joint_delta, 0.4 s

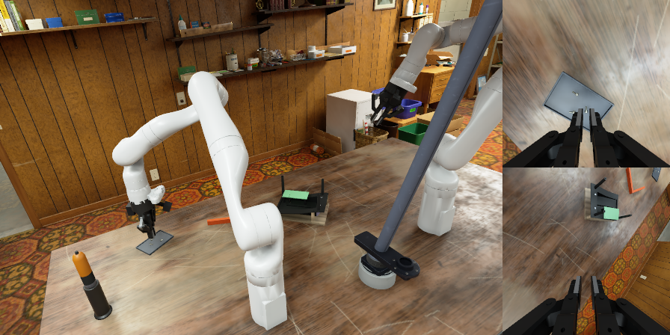R joints -115 32 -119 118 11 59 127, 347 -341 323, 30 34 -89, 65 61 46, 14. L joints 8 54 59 95 -52 62 5, 515 544 64, 0 0 -100, -89 46 0, 9. Camera -446 567 708, 82 -37 -44, -45 -89 -9

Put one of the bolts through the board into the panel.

L498502498500498498499501
